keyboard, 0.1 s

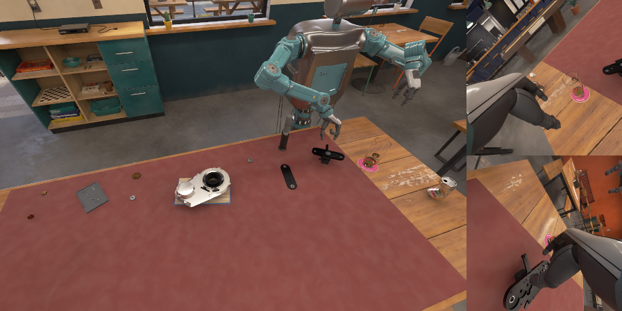R 500 730 857, -5 94 -33, 99 8 9, 32, tips 15 14 124, 15 80 125, 6 44 74. L 805 548 926, -7 100 1, -12 -2 99, 32, tips 15 -13 128, 16 -75 128, 6 -44 70. Base. Camera 850, 0 71 70, 100 -1 0

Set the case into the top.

R> a4 r2 s2 i1 q4 j1 z3 L> a14 f11 s10 e1 j1 x13 thumb 1 -4 -1 index 0 3 -1
